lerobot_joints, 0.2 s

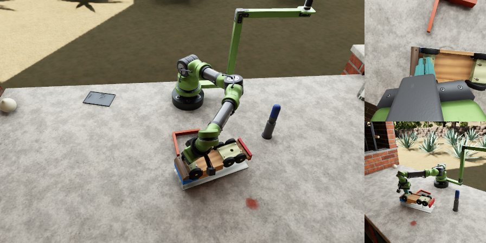R joints -35 76 -88 67 10 128 67, 470 -38 873, -32 -22 -92, -54 84 -1, 6. Camera 1060 -115 1685, -70 6 -71, 7 100 1
{"j1.pos": -35.0, "j2.pos": 76.2, "j3.pos": -87.8, "j4.pos": 66.9, "j5.pos": 9.8, "j6.pos": 127.7, "j7.pos": 66.8, "grip.pos": 7}

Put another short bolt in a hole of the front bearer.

{"j1.pos": -35.1, "j2.pos": 76.3, "j3.pos": -87.8, "j4.pos": 67.0, "j5.pos": 9.9, "j6.pos": 127.6, "j7.pos": 66.8, "grip.pos": 0}
